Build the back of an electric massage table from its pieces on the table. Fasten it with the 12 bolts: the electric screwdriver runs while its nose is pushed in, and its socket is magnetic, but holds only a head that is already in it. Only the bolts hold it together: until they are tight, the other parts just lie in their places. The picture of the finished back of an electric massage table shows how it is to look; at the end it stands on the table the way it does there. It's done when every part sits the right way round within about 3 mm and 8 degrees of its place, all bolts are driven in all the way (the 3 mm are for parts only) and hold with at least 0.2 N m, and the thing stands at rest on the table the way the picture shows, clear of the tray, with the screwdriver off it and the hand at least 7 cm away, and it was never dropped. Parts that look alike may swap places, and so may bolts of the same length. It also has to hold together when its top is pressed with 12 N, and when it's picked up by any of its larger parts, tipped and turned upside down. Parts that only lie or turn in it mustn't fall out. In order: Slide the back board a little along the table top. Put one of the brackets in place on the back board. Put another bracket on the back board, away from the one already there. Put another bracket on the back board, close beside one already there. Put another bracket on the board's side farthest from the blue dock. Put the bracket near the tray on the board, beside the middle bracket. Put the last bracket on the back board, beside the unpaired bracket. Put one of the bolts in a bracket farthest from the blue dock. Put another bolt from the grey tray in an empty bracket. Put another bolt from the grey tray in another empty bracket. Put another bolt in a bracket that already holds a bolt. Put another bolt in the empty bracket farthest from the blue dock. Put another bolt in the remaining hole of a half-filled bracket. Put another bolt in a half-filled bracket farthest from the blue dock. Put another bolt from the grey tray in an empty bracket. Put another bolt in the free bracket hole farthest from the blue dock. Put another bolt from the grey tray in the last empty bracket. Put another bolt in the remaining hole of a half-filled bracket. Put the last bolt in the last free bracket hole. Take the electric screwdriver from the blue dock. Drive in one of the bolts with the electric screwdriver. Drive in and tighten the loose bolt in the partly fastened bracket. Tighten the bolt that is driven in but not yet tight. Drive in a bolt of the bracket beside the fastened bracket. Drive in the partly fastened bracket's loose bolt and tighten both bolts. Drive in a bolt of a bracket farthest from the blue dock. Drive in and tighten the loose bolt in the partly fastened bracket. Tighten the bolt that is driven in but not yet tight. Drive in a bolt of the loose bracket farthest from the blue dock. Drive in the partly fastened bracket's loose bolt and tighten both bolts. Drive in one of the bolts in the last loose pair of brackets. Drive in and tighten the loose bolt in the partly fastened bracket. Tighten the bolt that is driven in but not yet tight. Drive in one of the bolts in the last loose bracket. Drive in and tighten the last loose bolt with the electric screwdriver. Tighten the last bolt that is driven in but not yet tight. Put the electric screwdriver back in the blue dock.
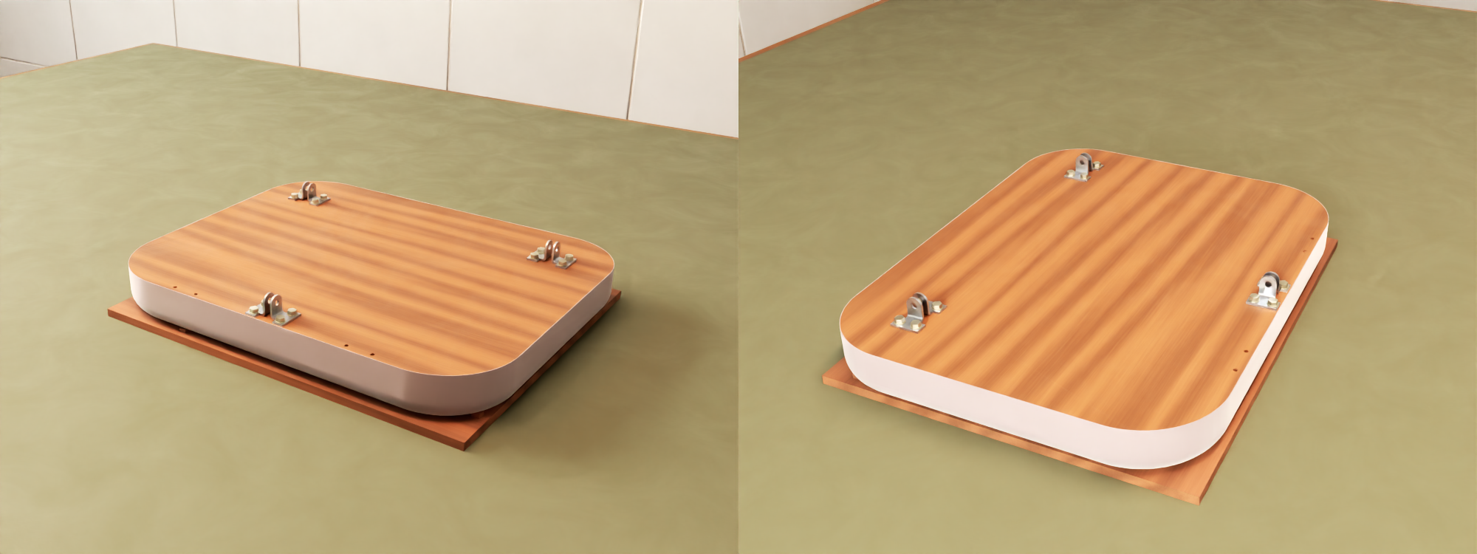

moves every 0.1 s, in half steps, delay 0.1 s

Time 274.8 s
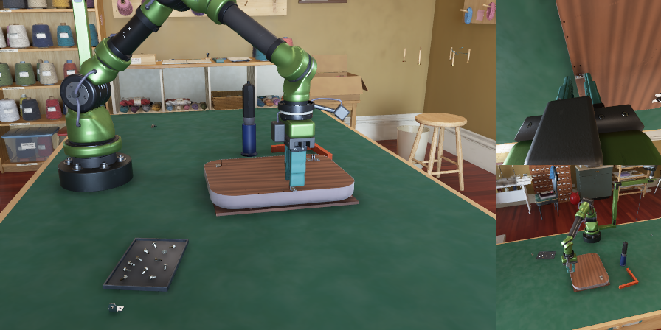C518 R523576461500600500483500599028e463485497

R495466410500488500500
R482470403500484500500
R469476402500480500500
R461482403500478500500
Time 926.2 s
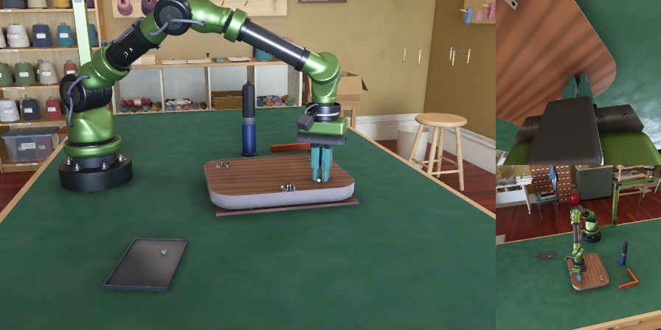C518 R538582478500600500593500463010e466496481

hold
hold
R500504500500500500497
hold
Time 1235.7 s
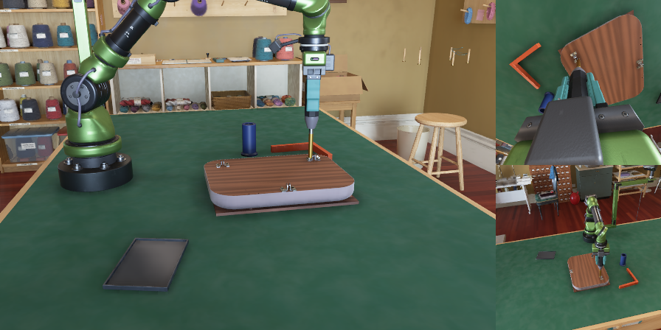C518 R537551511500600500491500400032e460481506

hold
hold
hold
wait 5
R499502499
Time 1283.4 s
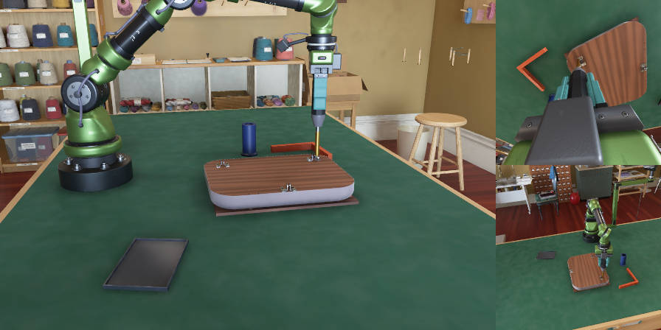C518 R542550515500600500491500400032e464485508

R500500500
hold
hold
hold
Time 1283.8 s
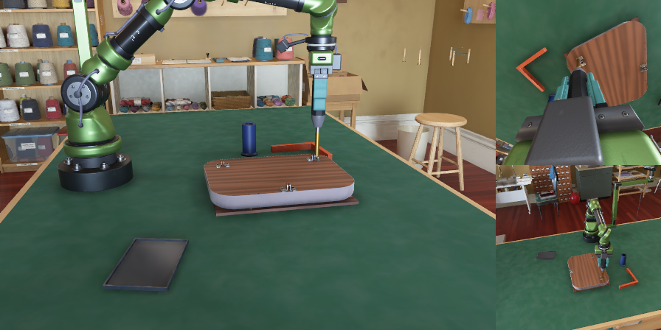C518 R541551514500600500491500400032e464485508

hold
hold
hold
hold
R500502500
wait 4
R500504500
R500506500
R500508500
R501510501
hold
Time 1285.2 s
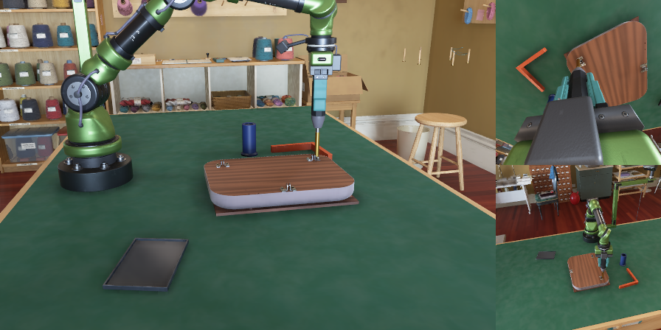C518 R542551514500600500491500400032e464485508

hold
R500502500
R499500499
hold
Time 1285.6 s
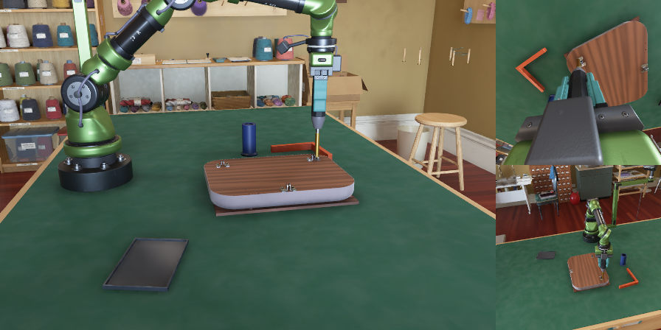C518 R541551515500600500491500400032e464485508

R500500500
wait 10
R500502500
R501506499
R501508499
R500508497e501502490
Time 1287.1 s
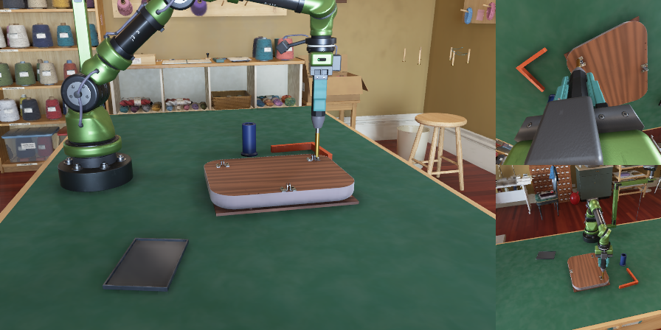C518 R542552515500600500491500400032e464485508

R499508499
hold
R500508500
hold
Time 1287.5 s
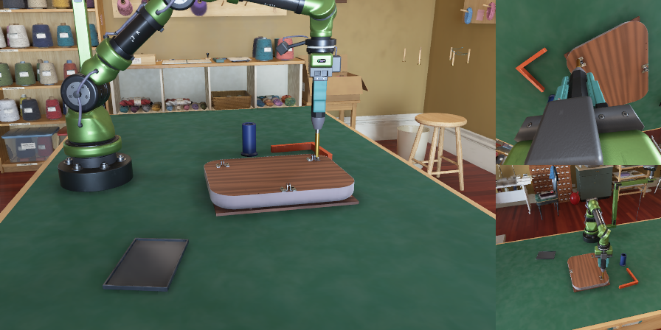C518 R541552514501600500491500400032e464485507

hold
hold
hold
hold
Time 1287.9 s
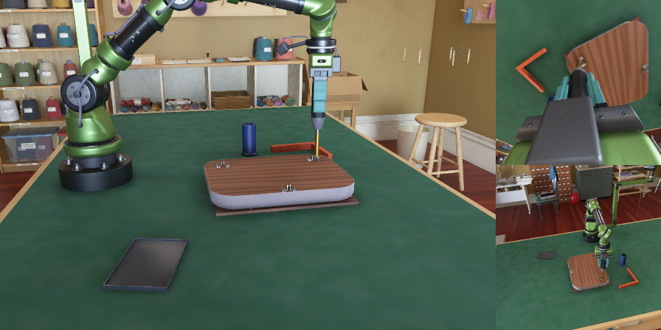C518 R541552515501600500491500400032e464485507

R500508500
hold
hold
R500506500
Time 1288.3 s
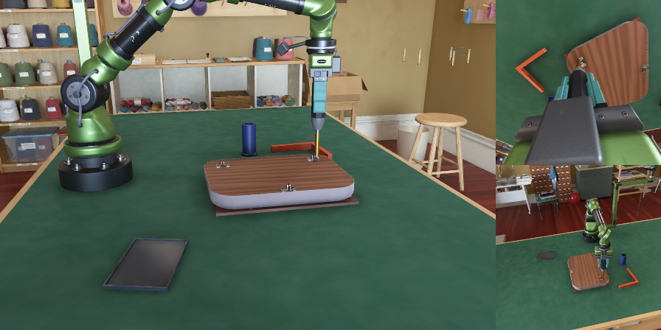C518 R541552515501600500491500400032e464485507

hold
hold
hold
R499502501
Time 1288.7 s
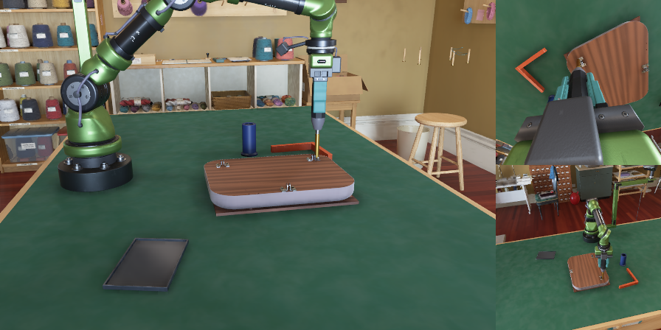C518 R541552515501600500491500400032e464485507

R499498501
R499498501
hold
hold
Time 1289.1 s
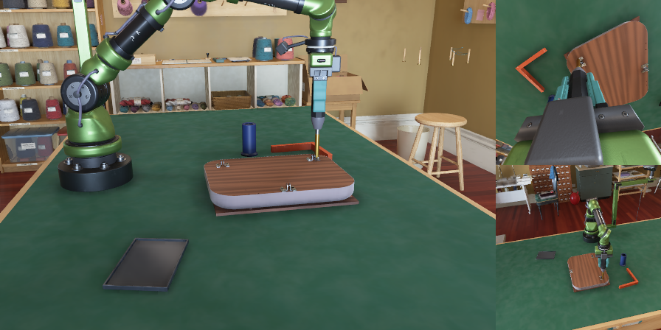C518 R541552515501600500491500400032e464485507

hold
hold
hold
hold
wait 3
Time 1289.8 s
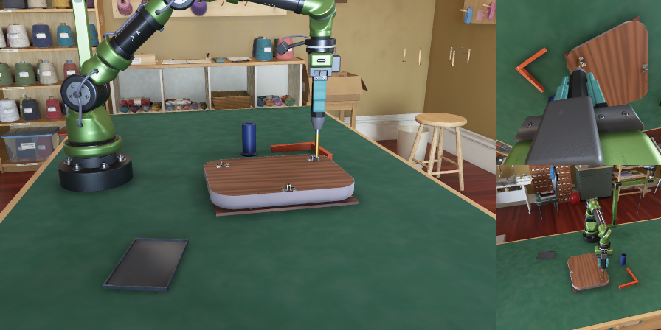C518 R541552515501600500491500400032e464485507

hold
hold
hold
hold
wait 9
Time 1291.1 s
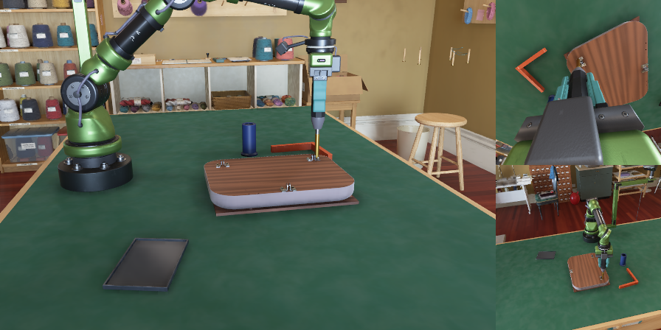C518 R541552515501600500491500400032e464485507

hold
R499498501
R500494500
R499490499
R499486499
R499488499
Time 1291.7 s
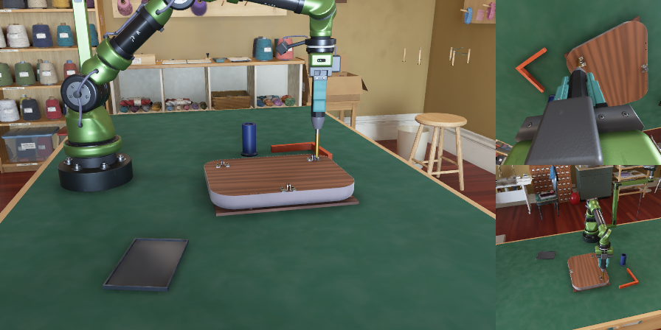C518 R541551515501600500491500400032e464485507

R501494496
R501498493
R499498489
R498498487
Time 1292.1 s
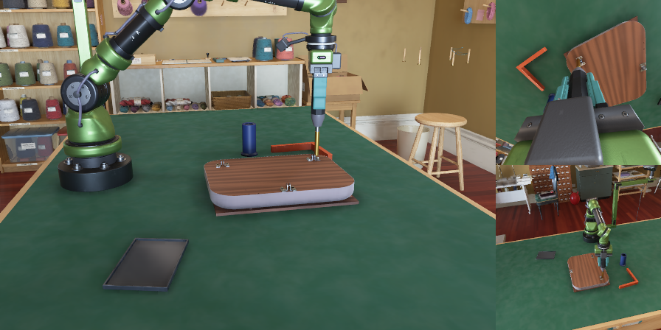C518 R541550514500600500491500400032e464485507

R499496489
hold
hold
hold
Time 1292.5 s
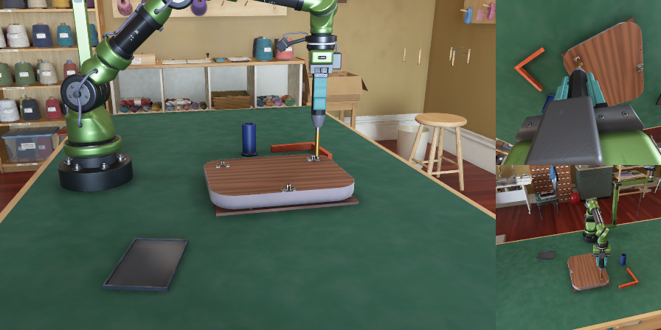C518 R541550512500600500491500400032e464485506

hold
R499500501
R500502500
R500502500
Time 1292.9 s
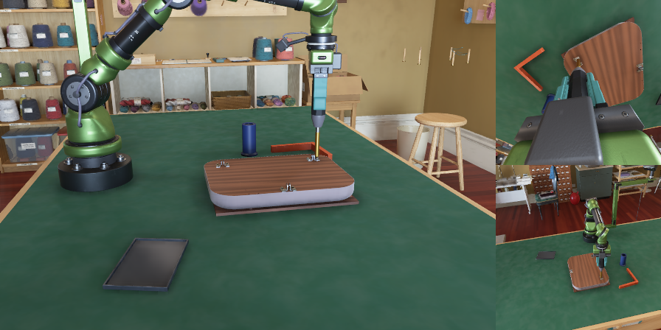C518 R541550512500600500491500400032e464485506

R500502500
hold
R500500503
R499500501
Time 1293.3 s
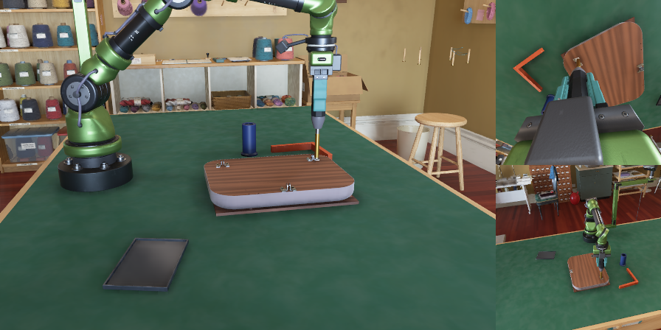C518 R541551512501600500491500400032e464485506

R499502501
R499502499
hold
hold
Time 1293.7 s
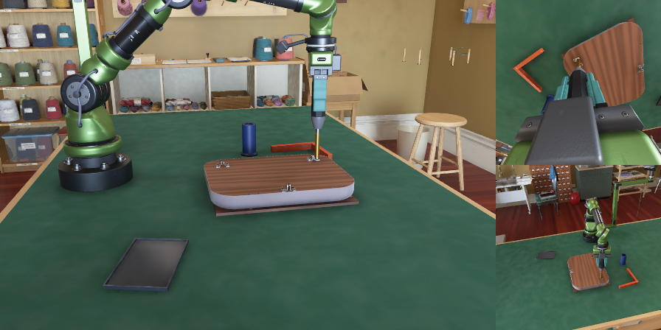C518 R541551512501600500491500400032e464484506

hold
hold
hold
hold
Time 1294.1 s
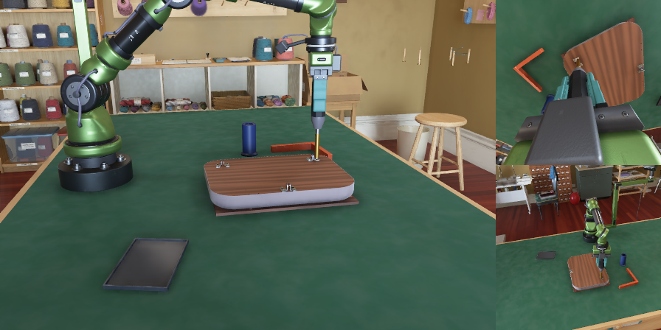C518 R541551512501600500491500400032e464484506

hold
R501502501
R504500501
R506500500
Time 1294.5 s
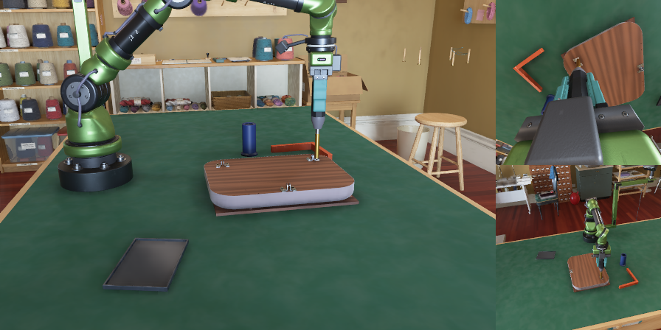C518 R541551512500600500491500400032e464485506

R508500500
hold
R506502500
hold
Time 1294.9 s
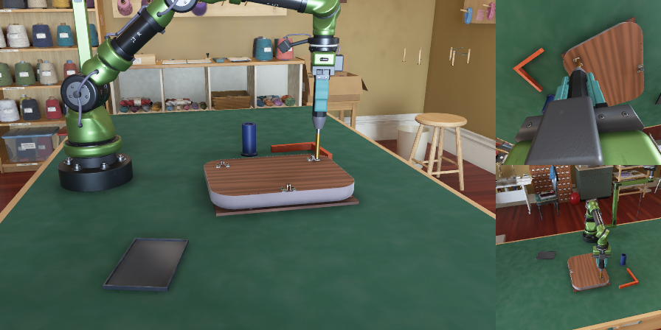C518 R542551512499600500491500400032e465486506

hold
hold
R503500500
hold
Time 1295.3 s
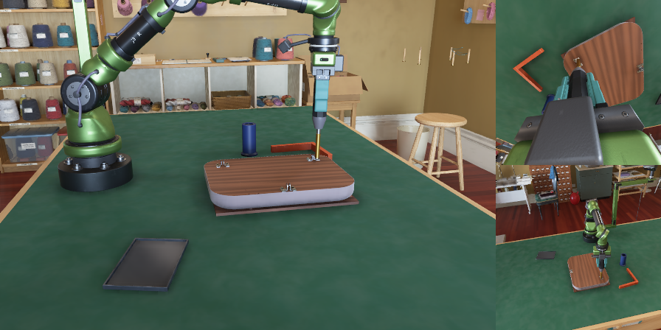C518 R542551512499600500491500400032e465486506

hold
hold
hold
hold
